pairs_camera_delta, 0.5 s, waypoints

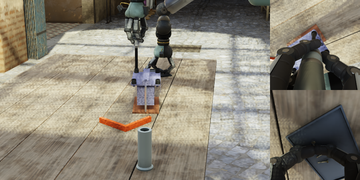R 139 -82 2198, 0 96 29, -100 -2 8, 0, tips 0 -8 129, 23 91 138, 0 4 131, -23 91 138. L 8 -205 1762, 0 96 28, 66 -21 72, 24, tips 0 17 144, 23 1 145, 0 -25 147, -23 3 143. Camera 568, -1 -96 -29

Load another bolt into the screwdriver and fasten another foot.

R: position x=+0 y=+1 z=+0 rotation rx=+0.0 ry=+0.1 rz=-0.1 thumb thumb_x=+0 thumb_y=+3 thumb_z=-2 index index_x=+0 index_y=-2 index_z=+1 middle middle_x=+0 middle_y=-5 middle_z=-3 ring ring_x=+0 ring_y=-2 ring_z=+0 | L: position x=+0 y=+6 z=+0 rotation rx=-0.4 ry=+0.0 rz=+0.1 grip=-15 thumb thumb_x=+0 thumb_y=-19 thumb_z=-9 index index_x=+0 index_y=-2 index_z=+0 middle middle_x=+0 middle_y=+23 middle_z=-8 ring ring_x=+0 ring_y=-1 ring_z=+1
